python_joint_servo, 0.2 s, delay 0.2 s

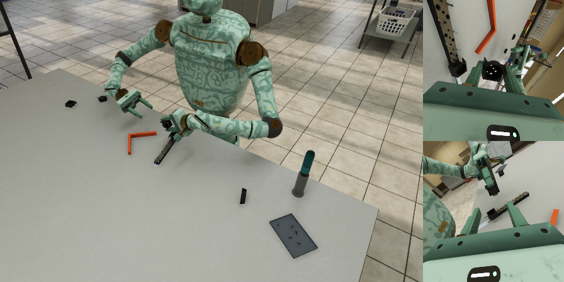R joints 35 55 -43 110 146 -57 -52, 425 -110 140, 1 98 -20, 97 -6 -24, 58. L joints 44 40 -49 114 111 -63 -115, 430 23 126, -1 -89 -45, 8 -45 89, 45. Torso joints 257. Base. Camera 1176 735 866, -65 -42 -63, -56 83 3
right.servo_j([0.612, 0.952, -0.755, 1.923, 2.550, -0.999, -0.906])
right.gripper.move(0.058)
left.servo_j([0.776, 0.697, -0.851, 1.986, 1.937, -1.097, -2.013])
left.gripper.move(0.045)
torso.move(0.257)
base.move(0.000, 0.000, 0.000)

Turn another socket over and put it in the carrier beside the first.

right.servo_j([0.697, 1.272, -0.841, 1.978, 2.550, -1.088, -0.441])
left.servo_j([1.154, 0.610, -1.189, 2.044, 1.724, -1.492, -1.267])
left.gripper.move(0.035)
